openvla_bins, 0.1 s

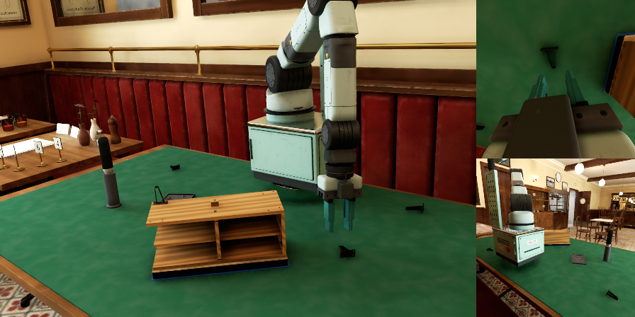R 244 162 1151, 2 98 18, -98 5 -18, 37. Camera 573, -8 -95 -30

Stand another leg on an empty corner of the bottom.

129 137 131 128 127 128 59
